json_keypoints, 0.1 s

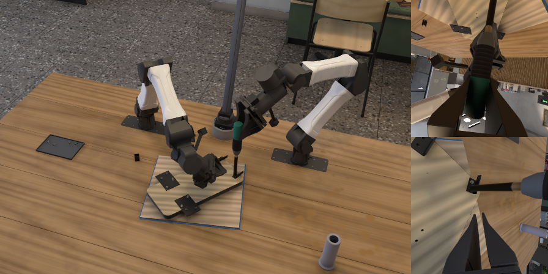R 292 77 85, -25 69 -68, -13 68 73, 10. L 244 112 210, 59 -60 -54, 71 71 0, 30. Camera 1355 363 1150, -73 -24 -64, -32 95 1
{"right": {"points": [322.7, -4.9, 166.6, 294.4, 67.2, 73.7, 290.6, 87.6, 95.5]}, "left": {"points": [173.2, 183.8, 274.3, 262.1, 129.6, 209.7, 226.9, 94.5, 209.8]}}

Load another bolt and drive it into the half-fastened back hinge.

{"right": {"points": [322.6, -5.0, 166.6, 294.3, 67.0, 73.6, 290.5, 87.4, 95.5]}, "left": {"points": [171.5, 182.1, 274.3, 256.1, 123.3, 209.7, 227.5, 95.6, 209.7]}}
